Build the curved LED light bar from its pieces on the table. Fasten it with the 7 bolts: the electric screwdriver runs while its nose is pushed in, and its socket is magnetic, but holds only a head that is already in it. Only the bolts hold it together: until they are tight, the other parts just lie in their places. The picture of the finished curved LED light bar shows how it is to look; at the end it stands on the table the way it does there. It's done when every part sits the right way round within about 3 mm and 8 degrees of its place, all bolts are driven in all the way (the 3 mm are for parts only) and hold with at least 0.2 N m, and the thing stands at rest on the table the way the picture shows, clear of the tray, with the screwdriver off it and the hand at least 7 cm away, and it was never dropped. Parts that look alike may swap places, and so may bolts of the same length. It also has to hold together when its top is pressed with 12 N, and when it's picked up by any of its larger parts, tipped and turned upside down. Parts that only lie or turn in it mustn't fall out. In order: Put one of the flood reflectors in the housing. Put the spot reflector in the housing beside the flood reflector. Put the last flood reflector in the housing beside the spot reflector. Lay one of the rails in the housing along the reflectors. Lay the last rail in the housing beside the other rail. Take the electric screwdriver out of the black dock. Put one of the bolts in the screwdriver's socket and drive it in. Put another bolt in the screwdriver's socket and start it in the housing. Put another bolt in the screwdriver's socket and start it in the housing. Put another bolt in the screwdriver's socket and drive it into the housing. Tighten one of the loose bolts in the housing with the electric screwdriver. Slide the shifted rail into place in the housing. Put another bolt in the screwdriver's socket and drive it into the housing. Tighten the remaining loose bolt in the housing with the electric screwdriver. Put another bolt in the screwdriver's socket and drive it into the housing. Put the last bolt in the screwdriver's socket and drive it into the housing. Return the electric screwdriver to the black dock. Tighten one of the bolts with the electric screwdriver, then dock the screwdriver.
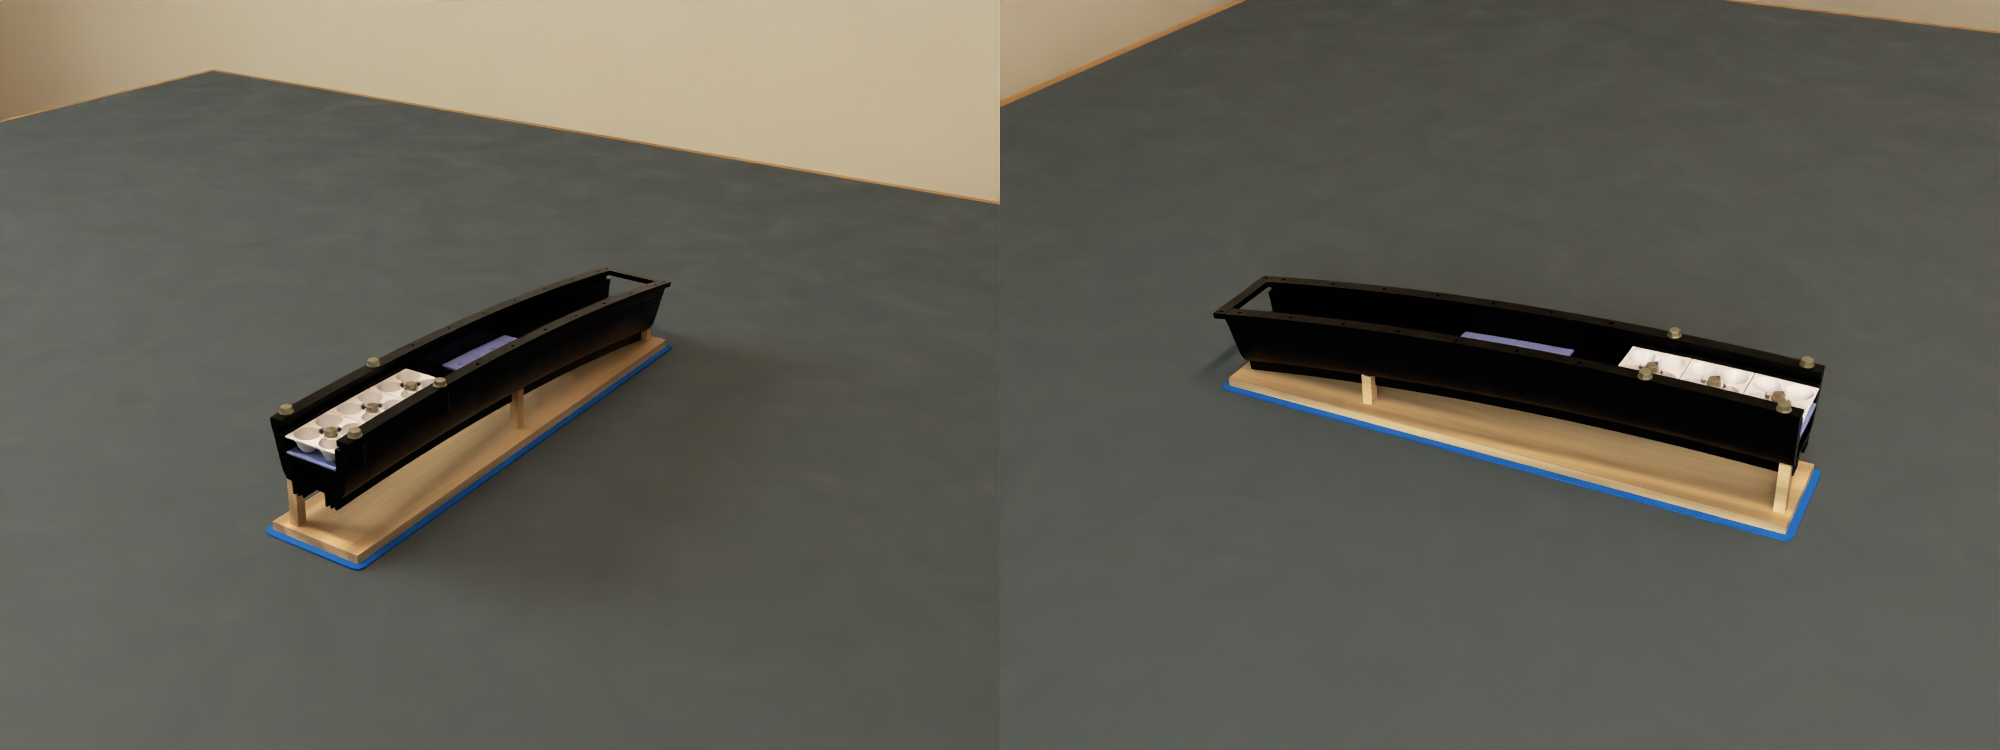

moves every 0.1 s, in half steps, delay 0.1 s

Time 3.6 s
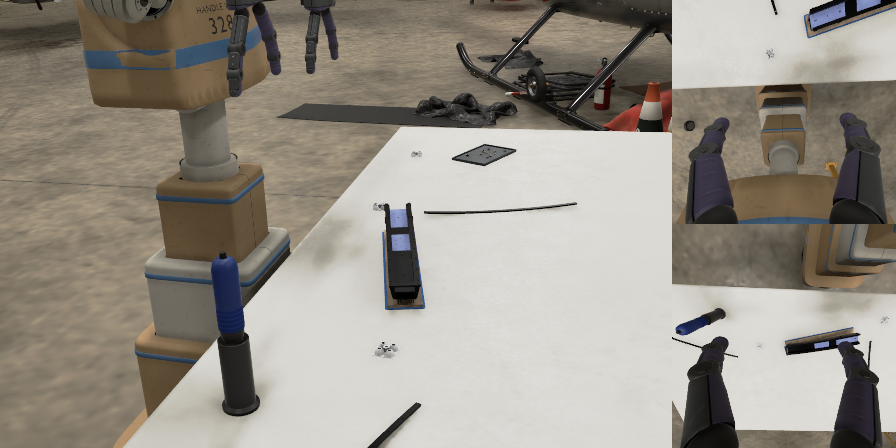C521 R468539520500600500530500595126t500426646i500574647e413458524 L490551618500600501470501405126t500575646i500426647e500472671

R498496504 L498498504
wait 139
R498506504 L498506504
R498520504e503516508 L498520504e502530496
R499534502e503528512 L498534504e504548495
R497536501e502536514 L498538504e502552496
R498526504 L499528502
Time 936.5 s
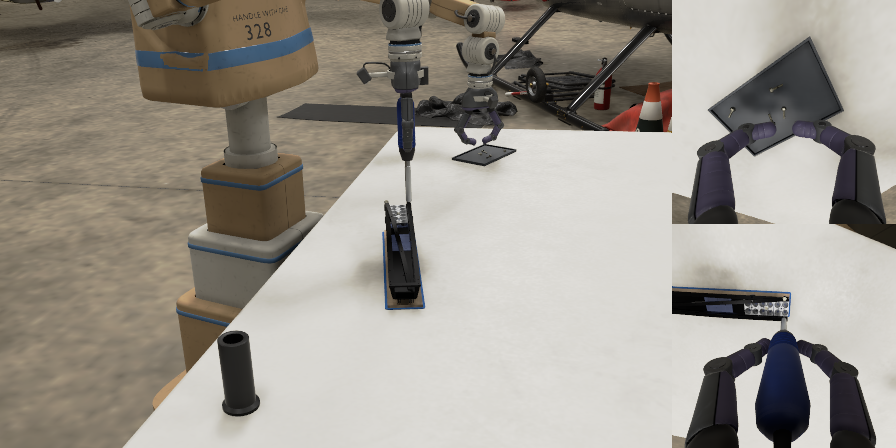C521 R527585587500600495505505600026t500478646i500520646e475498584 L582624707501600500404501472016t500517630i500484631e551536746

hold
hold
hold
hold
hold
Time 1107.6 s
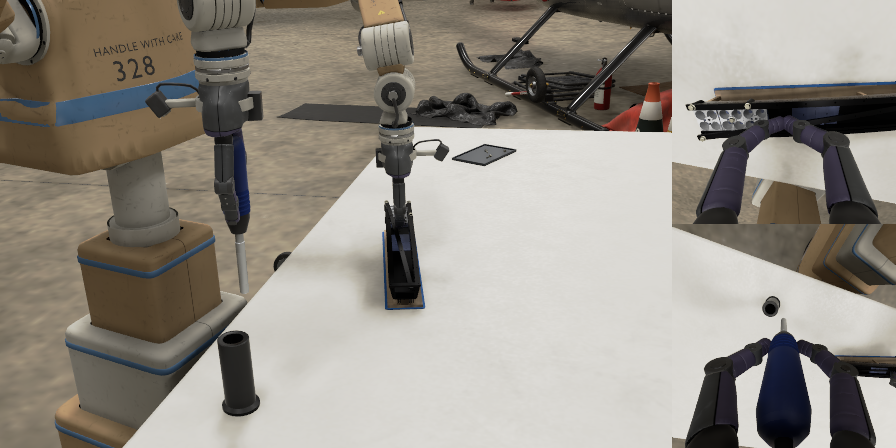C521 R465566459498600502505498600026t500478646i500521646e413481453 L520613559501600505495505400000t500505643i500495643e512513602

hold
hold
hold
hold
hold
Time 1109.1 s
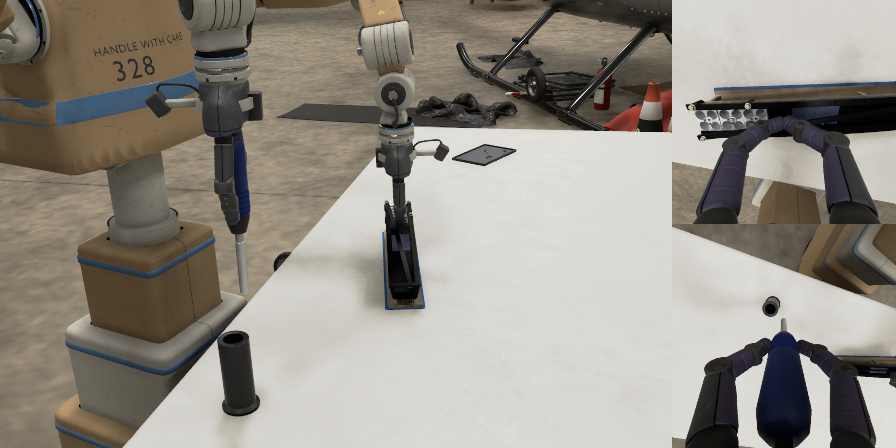C521 R465566459498600502505498600026t500478646i500521646e413481453 L520613559501600505495505400000t500505643i500495643e512513602

hold
hold
hold
hold
hold
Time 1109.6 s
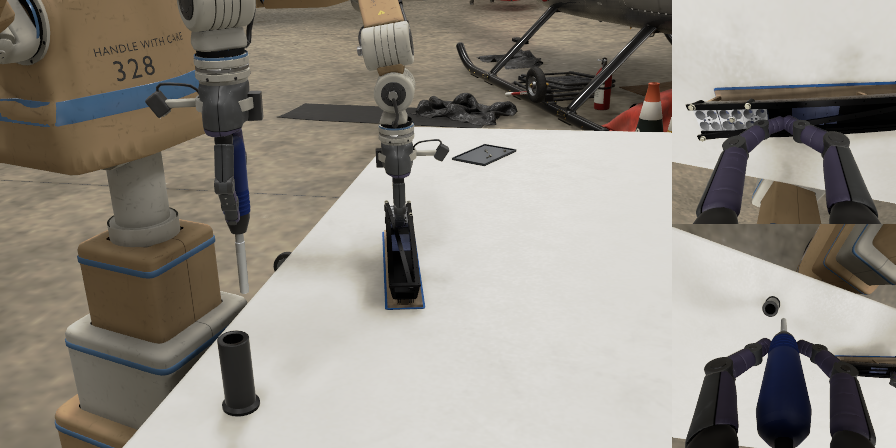C521 R465566459498600502505498600026t500478646i500521646e413481453 L520613559501600505495505400000t500505643i500495643e512513602

hold
hold
hold
hold
hold
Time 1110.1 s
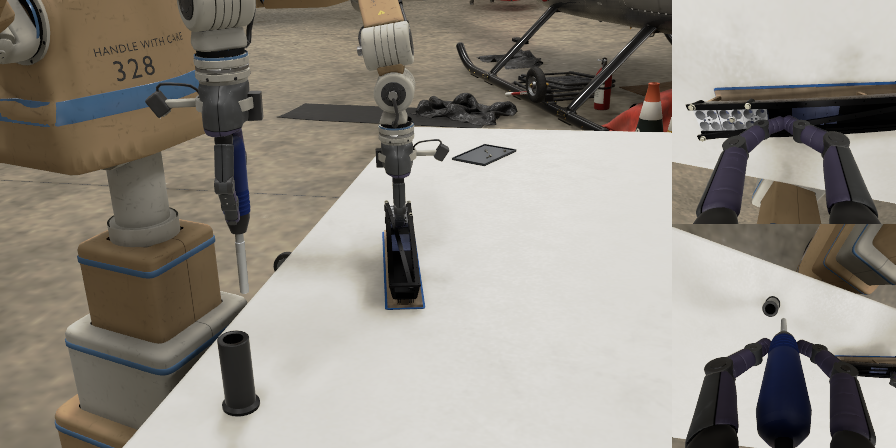C521 R465566459498600502505498600026t500478646i500521646e413481453 L520613559501600505495505400000t500505643i500495643e512513602

hold
hold
hold
hold
hold
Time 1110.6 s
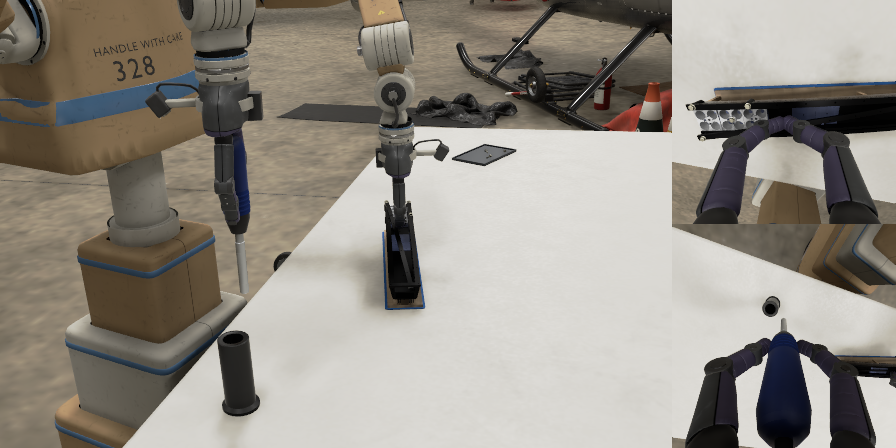C521 R465566459498600502505498600026t500478646i500521646e413481453 L520613559501600505495505400000t500505643i500495643e512513602

hold
hold
hold
hold
hold
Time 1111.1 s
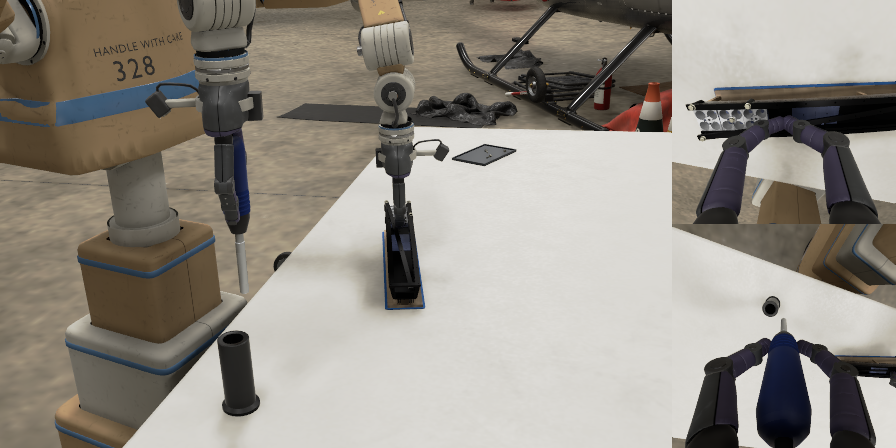C521 R465566459498600502505498600026t500478646i500521646e413481453 L520613559501600505495505400000t500505643i500495643e512513602

hold
hold
hold
hold
hold
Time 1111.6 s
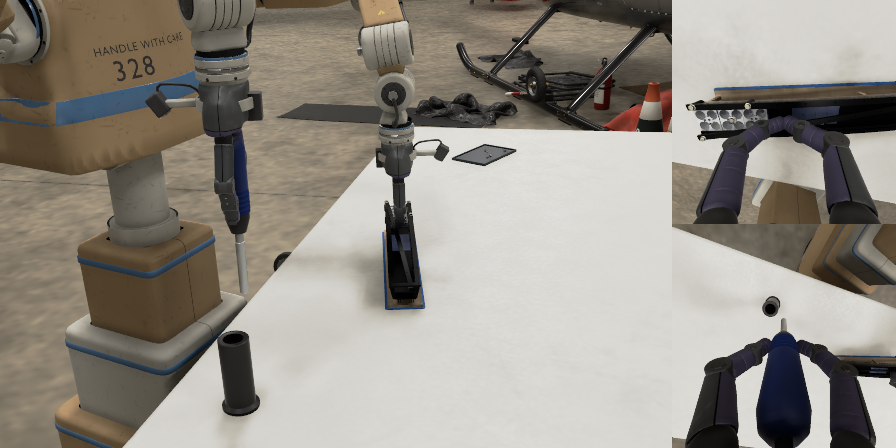C521 R465566459498600502505498600026t500478646i500521646e413481453 L520613559501600505495505400000t500505643i500495643e512513602

hold
hold
hold
hold
hold
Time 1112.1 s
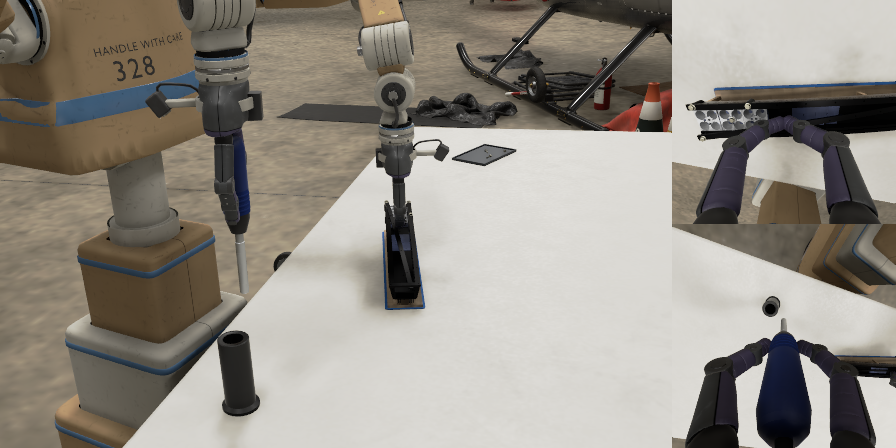C521 R465566459498600502505498600026t500478646i500521646e413481453 L520613559501600505495505400000t500505643i500495643e512513602

hold
hold
hold
hold
hold
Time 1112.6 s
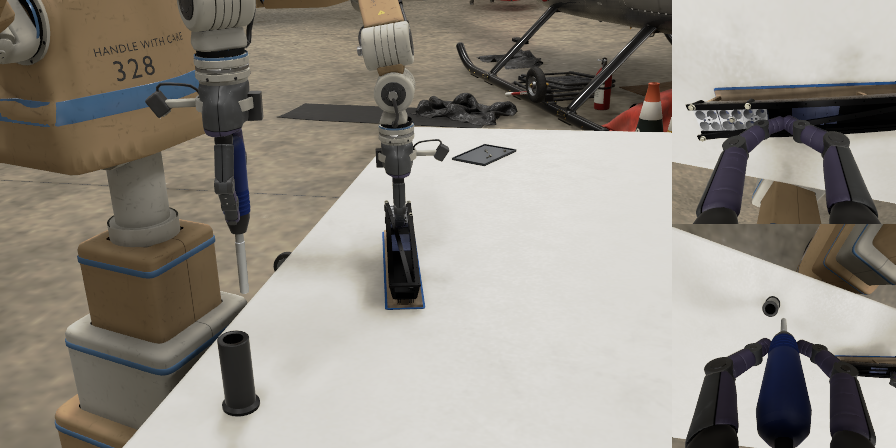C521 R465566459498600502505498600026t500478646i500521646e413481453 L520613559501600505495505400000t500505643i500495643e512513602

hold
hold
hold
hold
hold
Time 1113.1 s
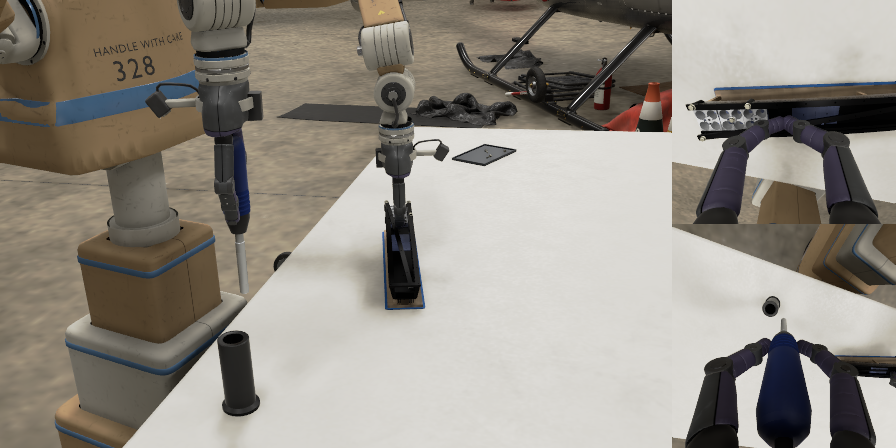C521 R465566459498600502505498600026t500478646i500521646e413481453 L520613559501600505495505400000t500505643i500495643e512513602

hold
hold
hold
hold
hold
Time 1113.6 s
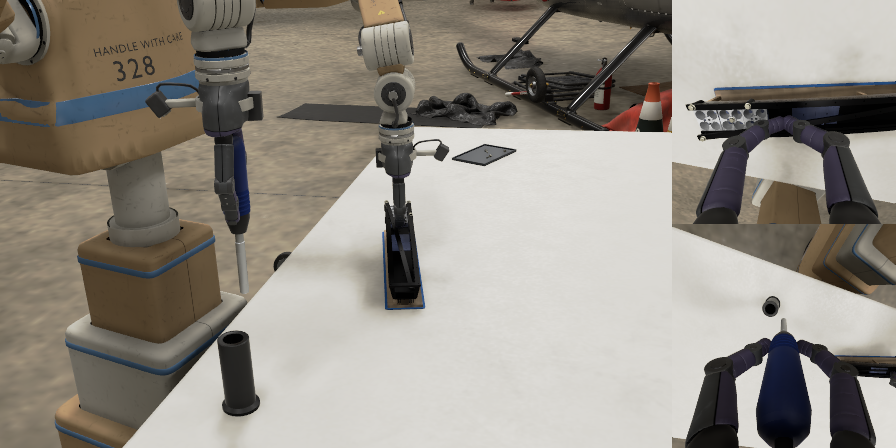C521 R465566459498600502505498600026t500478646i500521646e413481453 L520613559501600505495505400000t500505643i500495643e512513602

hold
hold
hold
hold
hold
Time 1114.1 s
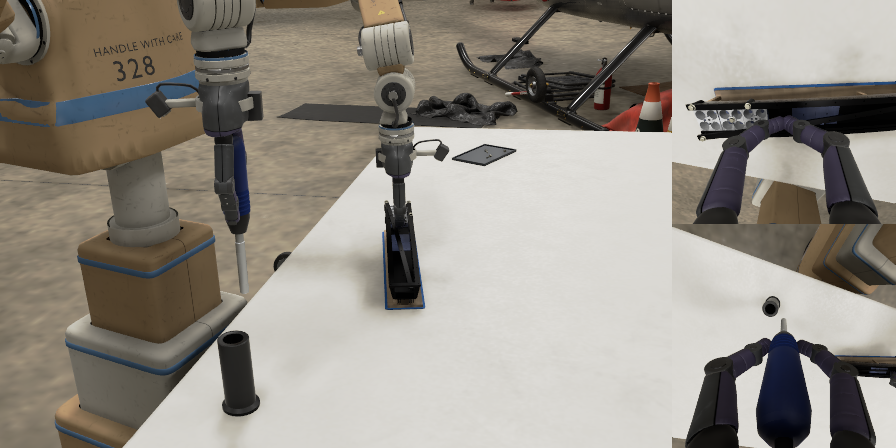C521 R465566459498600502505498600026t500478646i500521646e413481453 L520613559501600505495505400000t500505643i500495643e512513602

hold
hold
hold
hold
hold
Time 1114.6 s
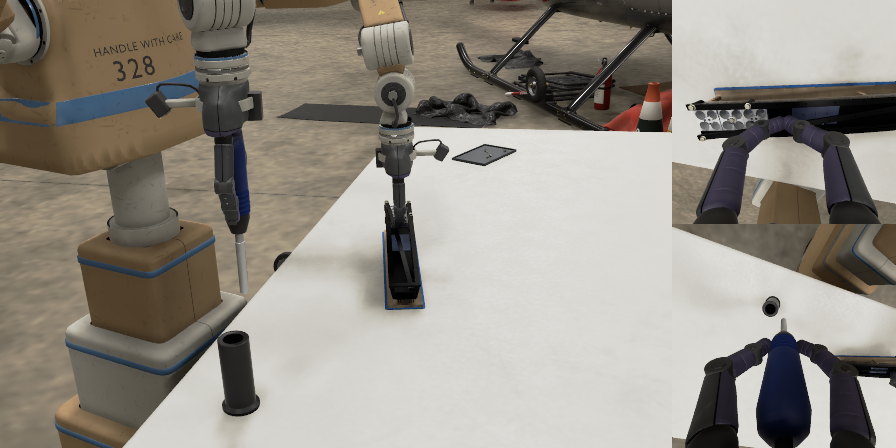C521 R465566459498600502505498600026t500478646i500521646e413481453 L520613559501600505495505400000t500505643i500495643e512513602

hold
hold
hold
hold
hold
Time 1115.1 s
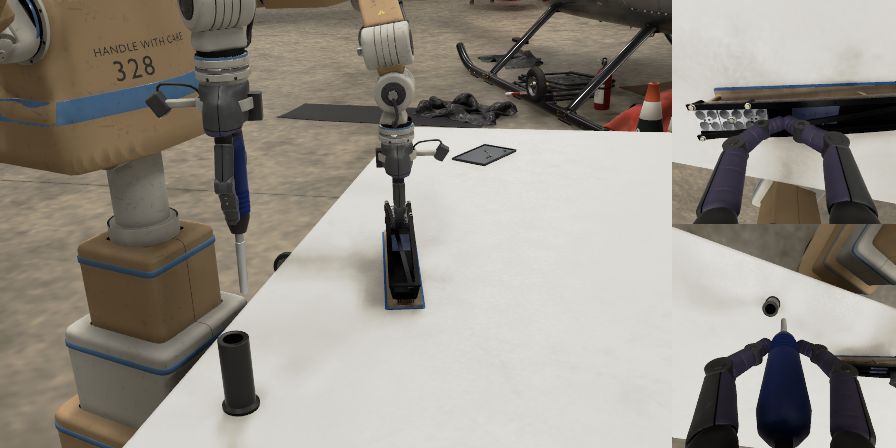C521 R465566459498600502505498600026t500478646i500521646e413481453 L520613559501600505495505400000t500505643i500495643e512513602

hold
hold
hold
hold
hold
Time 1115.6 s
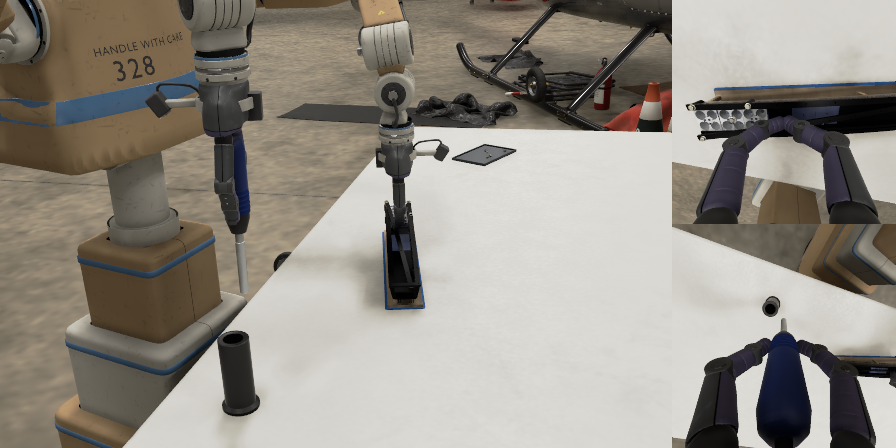C521 R465566459498600502505498600026t500478646i500521646e413481453 L520613559501600505495505400000t500505643i500495643e512513602

hold
hold
hold
hold
hold
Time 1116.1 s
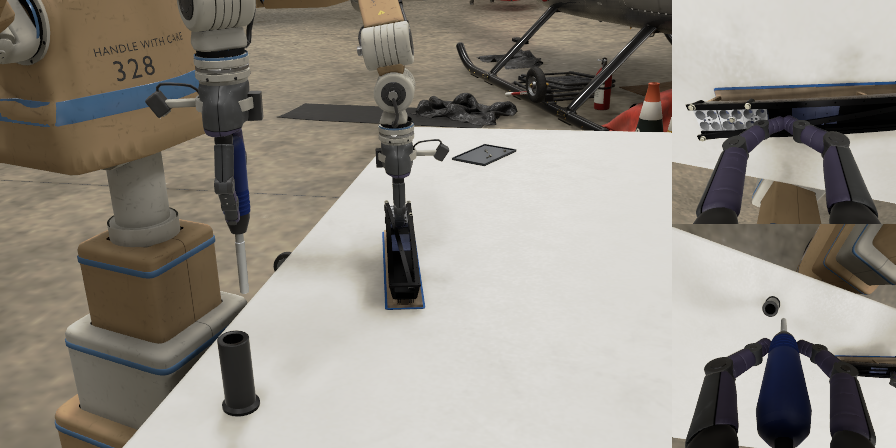C521 R465566459498600502505498600026t500478646i500521646e413481453 L520613559501600505495505400000t500505643i500495643e512513602

hold
hold
hold
hold
hold
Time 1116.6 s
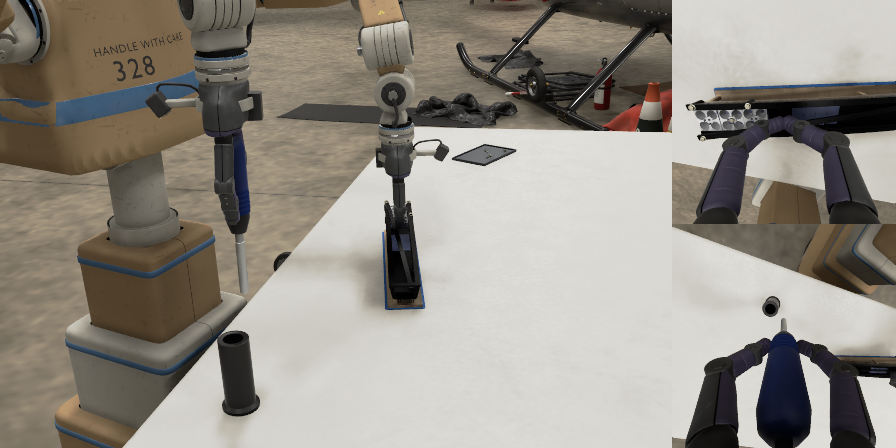C521 R465566459498600502505498600026t500478646i500521646e413481453 L520613559501600505495505400000t500505643i500495643e512513602

hold
hold
hold
hold
hold
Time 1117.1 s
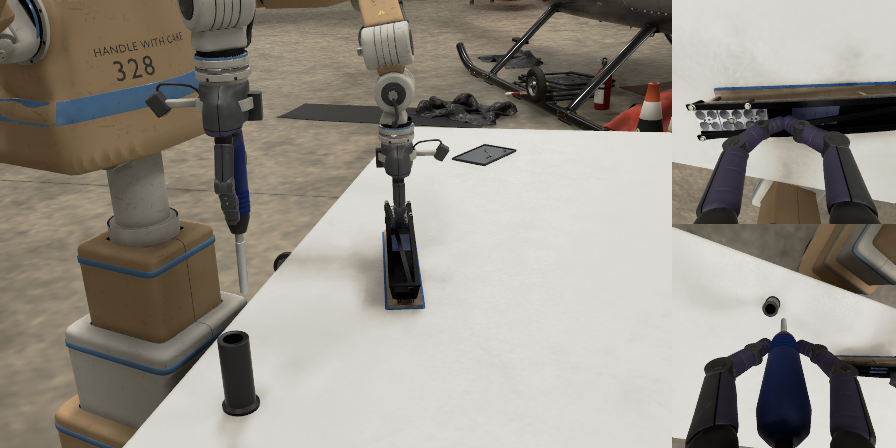C521 R465566459498600502505498600026t500478646i500521646e413481453 L520613559501600505495505400000t500505643i500495643e512513602

hold
hold
hold
hold
hold
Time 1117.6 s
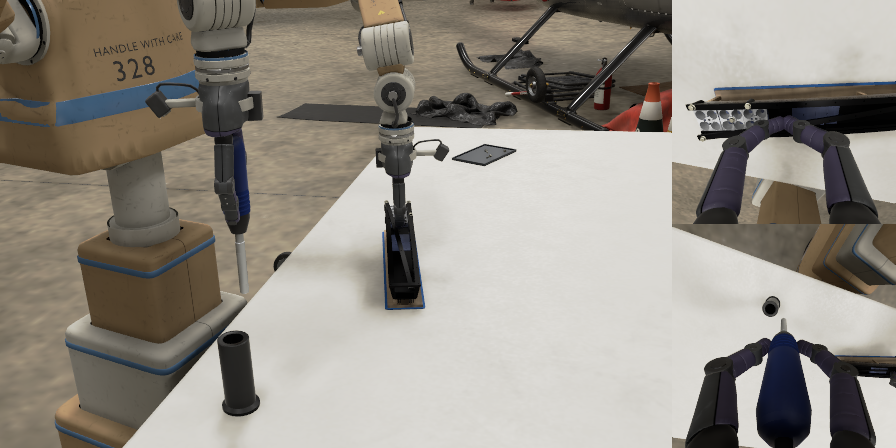C521 R465566459498600502505498600026t500478646i500521646e413481453 L520613559501600505495505400000t500505643i500495643e512513602

hold
hold
hold
hold
hold
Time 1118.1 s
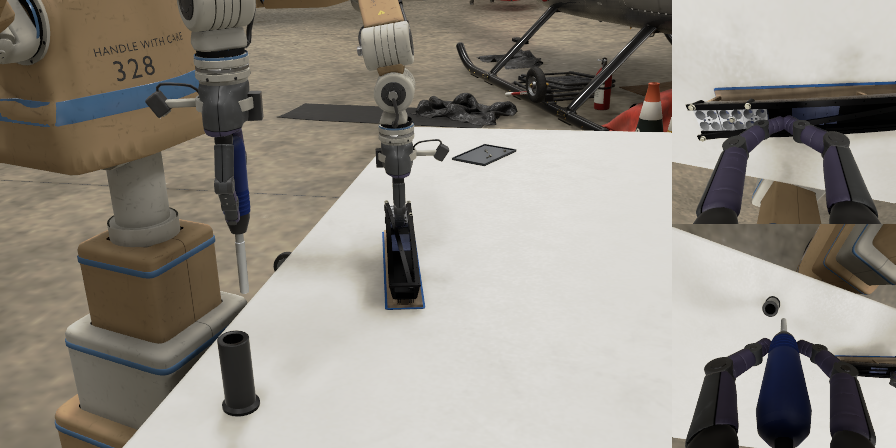C521 R465566459498600502505498600026t500478646i500521646e413481453 L520613559501600505495505400000t500505643i500495643e512513602

hold
hold
hold
hold
hold
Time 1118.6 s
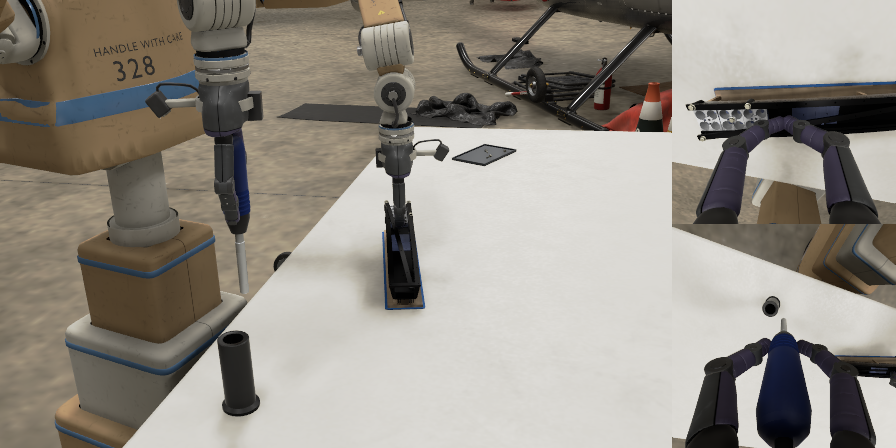C521 R465566459498600502505498600026t500478646i500521646e413481453 L520613559501600505495505400000t500505643i500495643e512513602

hold
hold
hold
hold
hold
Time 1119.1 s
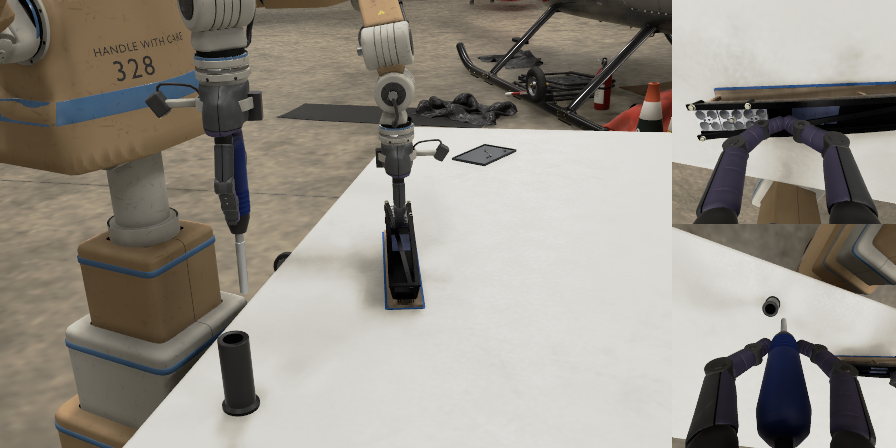C521 R465566459498600502505498600026t500478646i500521646e413481453 L520613559501600505495505400000t500505643i500495643e512513602

hold
hold
hold
hold
hold
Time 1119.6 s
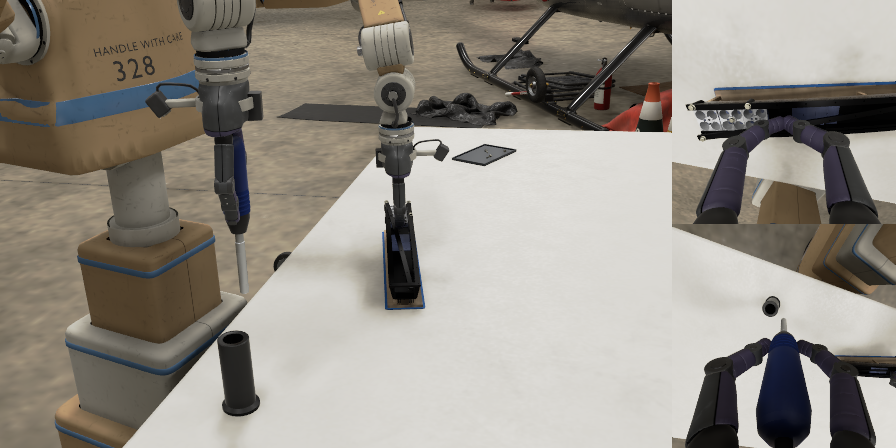C521 R465566459498600502505498600026t500478646i500521646e413481453 L520613559501600505495505400000t500505643i500495643e512513602

hold
hold
hold
hold
hold
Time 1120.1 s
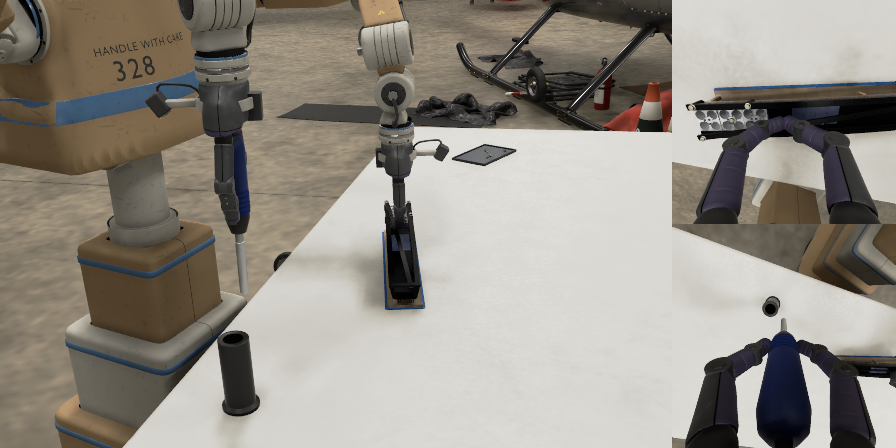C521 R465566459498600502505498600026t500478646i500521646e413481453 L520613559501600505495505400000t500505643i500495643e512513602

hold
hold
hold
hold
hold
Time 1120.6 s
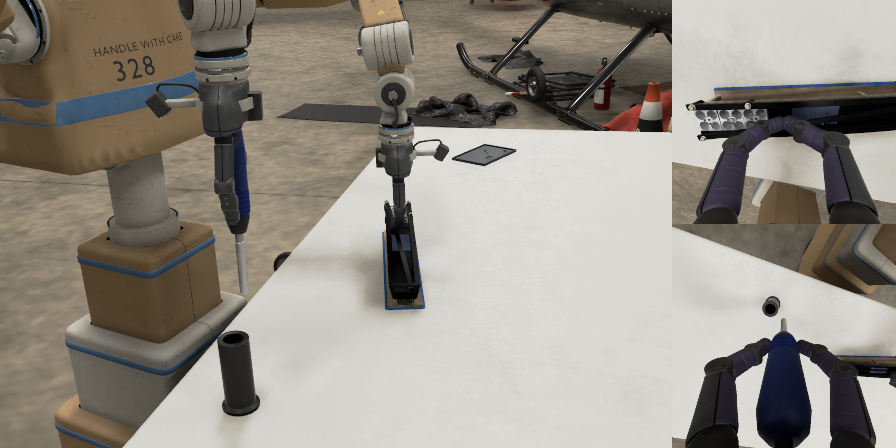C521 R465566459498600502505498600026t500478646i500521646e413481453 L520613559501600505495505400000t500505643i500495643e512513602

hold
hold
hold
hold
hold
